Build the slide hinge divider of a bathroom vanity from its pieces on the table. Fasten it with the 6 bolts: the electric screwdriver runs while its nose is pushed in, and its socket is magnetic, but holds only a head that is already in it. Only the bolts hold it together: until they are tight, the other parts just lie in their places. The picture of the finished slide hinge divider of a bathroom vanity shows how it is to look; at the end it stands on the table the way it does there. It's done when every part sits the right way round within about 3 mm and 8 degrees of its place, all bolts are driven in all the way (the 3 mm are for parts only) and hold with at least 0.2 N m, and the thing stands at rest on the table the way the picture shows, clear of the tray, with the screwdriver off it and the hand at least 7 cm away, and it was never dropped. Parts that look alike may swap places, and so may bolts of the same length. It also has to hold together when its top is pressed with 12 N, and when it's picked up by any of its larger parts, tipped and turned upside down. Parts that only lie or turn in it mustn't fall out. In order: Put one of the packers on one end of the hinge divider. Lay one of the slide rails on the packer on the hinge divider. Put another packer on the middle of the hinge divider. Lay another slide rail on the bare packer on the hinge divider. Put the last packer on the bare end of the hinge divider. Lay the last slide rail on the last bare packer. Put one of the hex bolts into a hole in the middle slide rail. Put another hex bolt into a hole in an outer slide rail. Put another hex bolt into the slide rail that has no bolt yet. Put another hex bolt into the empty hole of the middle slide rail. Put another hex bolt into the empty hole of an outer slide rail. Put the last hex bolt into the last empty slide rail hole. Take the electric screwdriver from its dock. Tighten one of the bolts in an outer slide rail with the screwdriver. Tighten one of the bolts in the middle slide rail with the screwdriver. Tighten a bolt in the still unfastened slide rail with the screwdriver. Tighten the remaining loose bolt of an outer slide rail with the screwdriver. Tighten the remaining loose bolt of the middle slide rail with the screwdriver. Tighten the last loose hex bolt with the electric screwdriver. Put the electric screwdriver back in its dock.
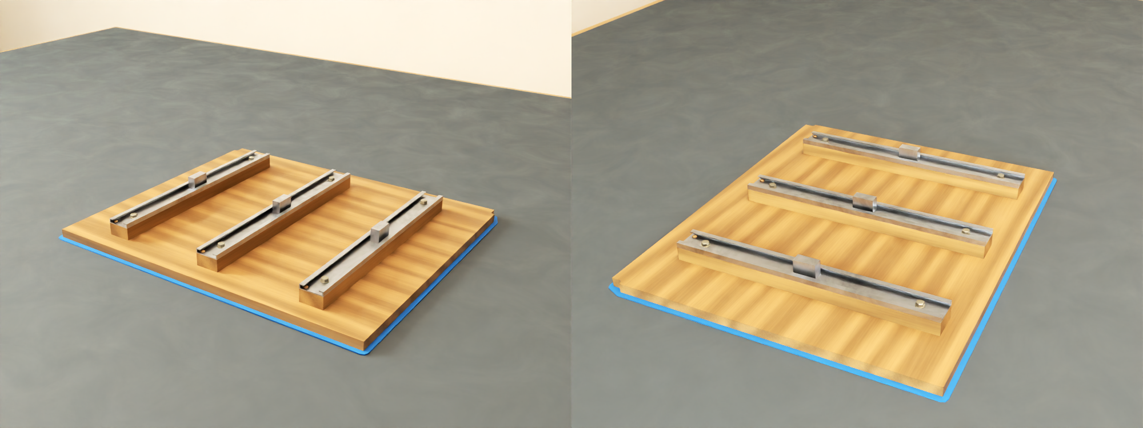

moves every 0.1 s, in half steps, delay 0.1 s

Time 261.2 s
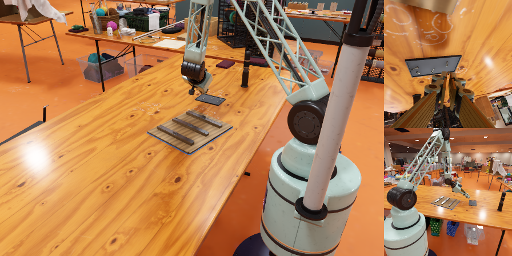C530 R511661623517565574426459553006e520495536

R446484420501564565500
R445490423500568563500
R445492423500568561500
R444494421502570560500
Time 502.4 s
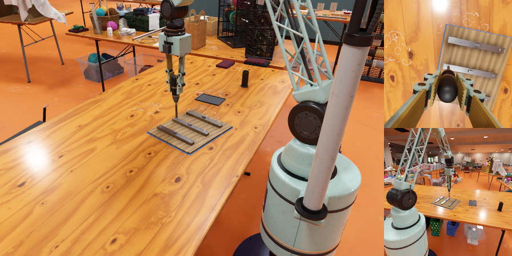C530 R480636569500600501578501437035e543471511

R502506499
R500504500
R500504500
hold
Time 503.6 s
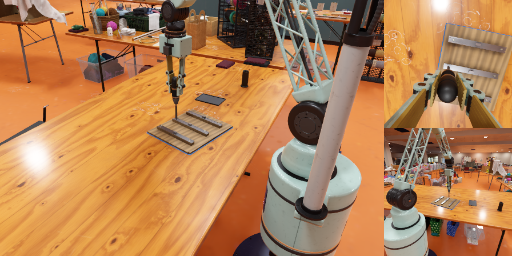C530 R480638569499600501578502437035e542471512

R500508500
hold
hold
hold
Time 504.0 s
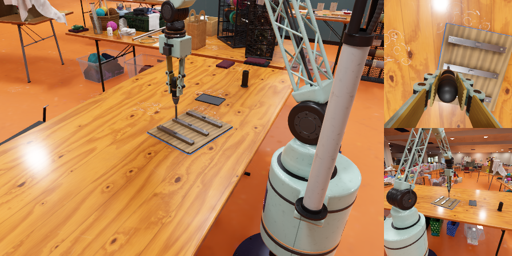C530 R480638569499600501578501437035e542471512

hold
hold
R502508501
hold
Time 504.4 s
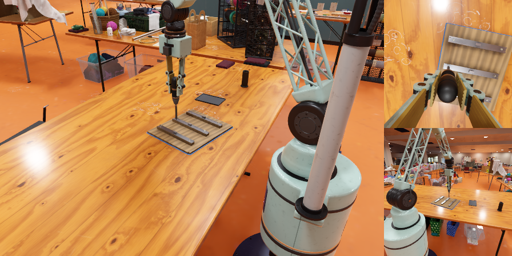C530 R480638569499600501578501437035e542472512

hold
hold
hold
hold
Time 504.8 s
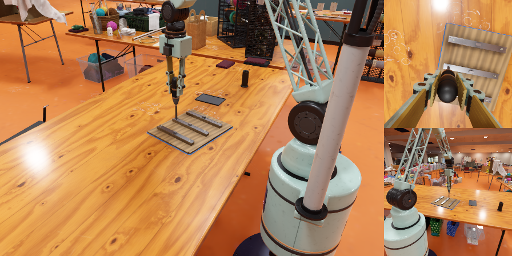C530 R480638569499600501578502437035e542472512

R500508500
hold
hold
hold
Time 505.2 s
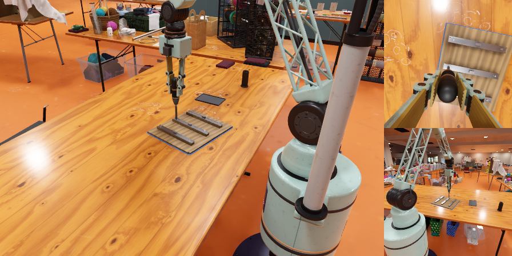C530 R480639569499600501578501437035e542472512

hold
hold
R502508499
hold
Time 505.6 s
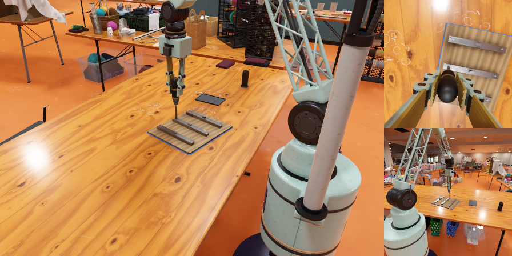C530 R480639569499600501578501437035e542472512

hold
hold
hold
R501508502
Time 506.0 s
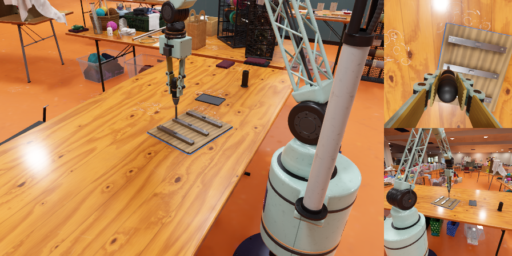C530 R480639569499600501578502437035e542472512

hold
hold
R502508499
hold
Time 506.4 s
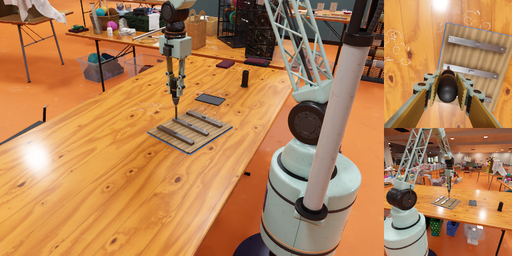C530 R480639569499600501578501437035e542472512

hold
hold
R500508500
hold
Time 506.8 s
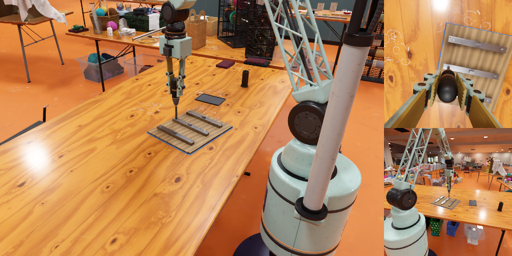C530 R480639569499600501578501437035e542472512

R502508499
R502508499
hold
R501508502
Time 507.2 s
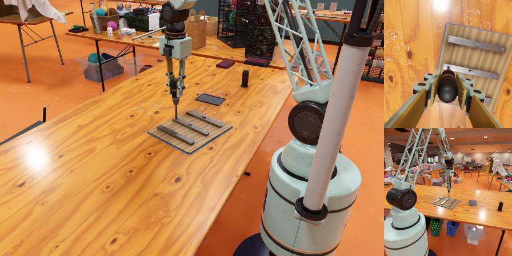C530 R480640569499600501578502437035e542472512

hold
hold
R502508499
hold
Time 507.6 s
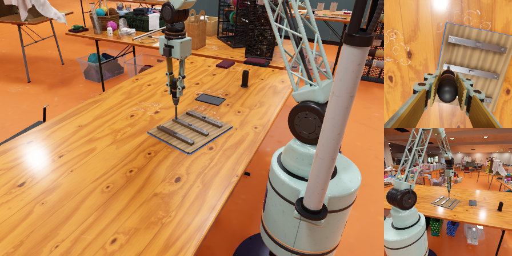C530 R480640569499600501578501437035e541472513

hold
R500508500
hold
hold
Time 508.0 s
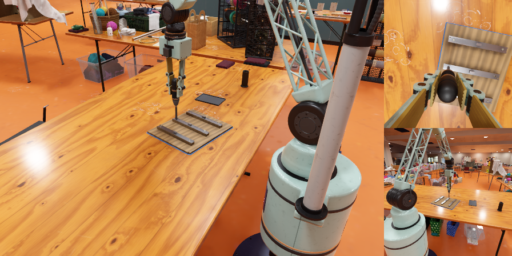C530 R480640569499600501578501437035e541472513

R502508499
hold
hold
hold
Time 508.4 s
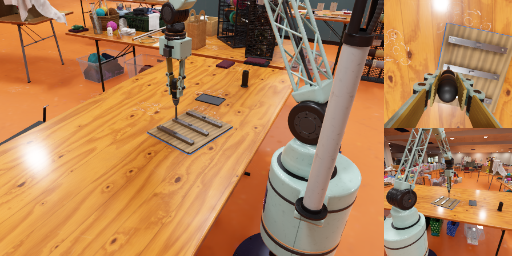C530 R480640569499600501578502438035e541472513

hold
hold
hold
hold
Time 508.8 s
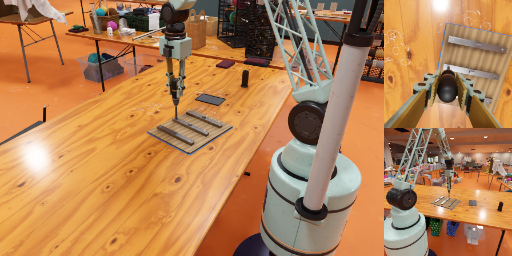C530 R480640569499600502578502437035e541472512

hold
hold
R500506500
R502504499
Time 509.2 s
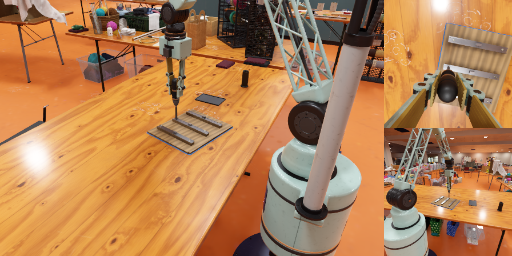C530 R480640569499600501578502437035e541472512

R500498500
R500492500
R500482500
R500466500
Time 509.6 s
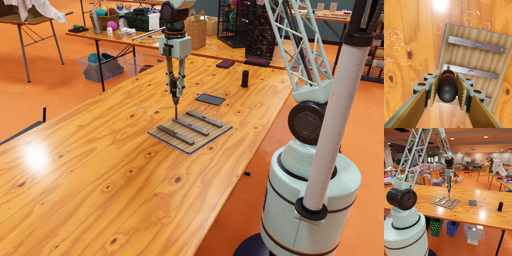C530 R480638569500600501578501437035e542472512

R491458492
R476466476
R462478457
R449490442
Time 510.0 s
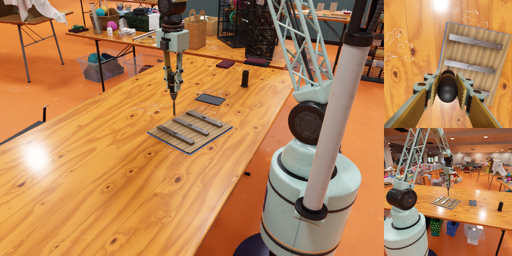C530 R475631564500600502578501437035e543469506

R443500438
R448504441
R461504455
R478504475
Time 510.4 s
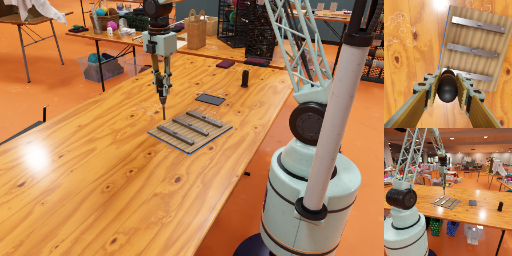C530 R465631553501600503578501437035e538470501

R491506490
R497506497
R500504500
R502502501
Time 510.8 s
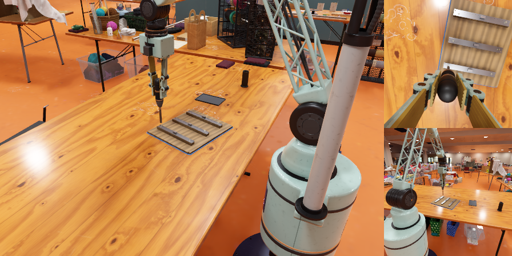C530 R463633550500600501578501437035e536470501

hold
R500498500
hold
hold
hold
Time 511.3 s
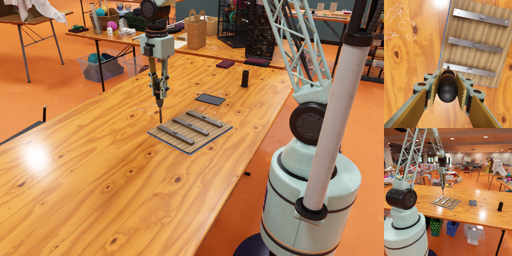C530 R463633551500600501578501437035e536470501

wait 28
R500500500
R500502500
R501504502
R502506501
R502506501
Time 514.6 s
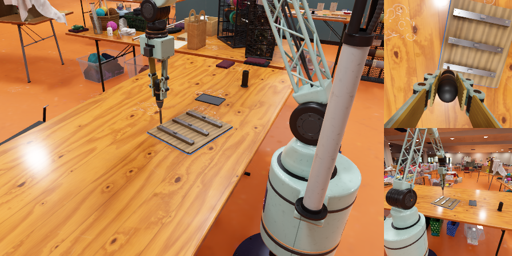C530 R463634551500600501578501437035e536471502

R500506500
R498504501
R500506500
R500504500
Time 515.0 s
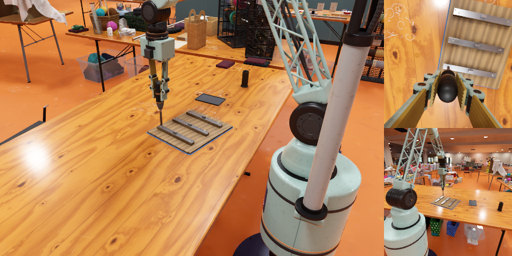C530 R463636551500600501578501437035e535471503

R500504500
R502506499
R502506499
hold
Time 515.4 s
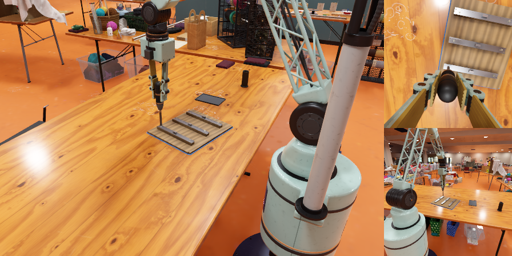C530 R463637551499600502578502437035e535471503

R500506500
R502508499
hold
hold
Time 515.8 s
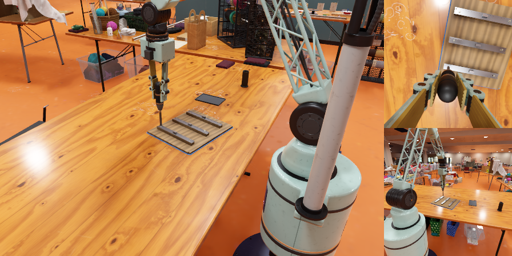C530 R463637551499600501578502437035e535472503

hold
R501506502
hold
R500508500
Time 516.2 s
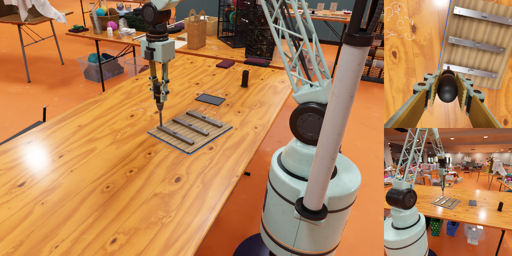C530 R463638551499600501578501437035e534472503

hold
hold
R502506499
R502508499
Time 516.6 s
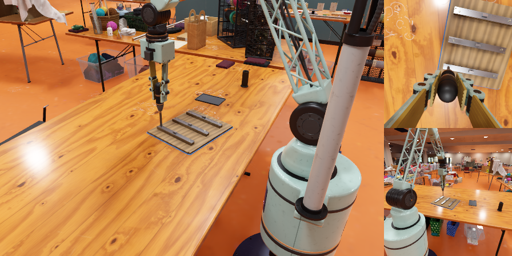C530 R463638551499600501578501437035e534472503

hold
hold
R501508502
hold
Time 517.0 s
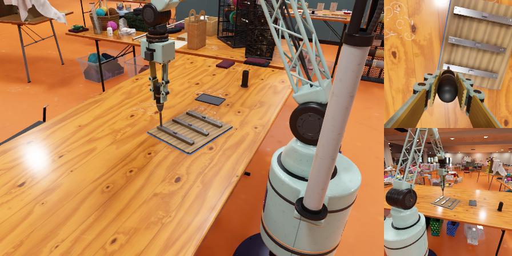C530 R463638551499600501578501437035e534472503

hold
R502508499
hold
hold
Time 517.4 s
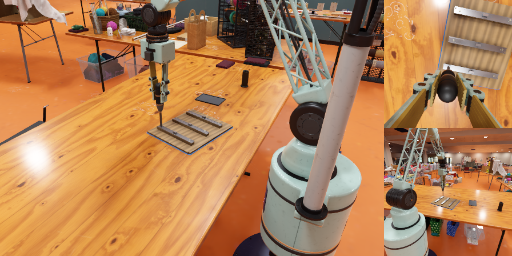C530 R463638551499600501578501437035e534472503

hold
hold
hold
R500508500
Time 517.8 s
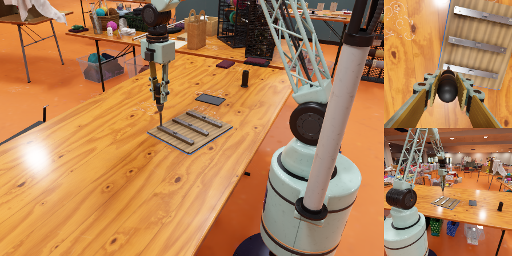C530 R463639551499600501578501437035e534472503

hold
R500508500
hold
hold
